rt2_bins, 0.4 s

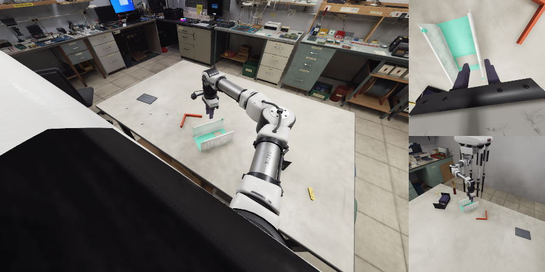R 751 370 166, 0 0 -100, 51 86 0, 34. Base. Head 35 50. Camera 233 44 699, 53 37 -77, 57 -82 0

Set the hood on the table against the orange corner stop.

0 129 128 123 128 128 127 176 128 128 128 128 128
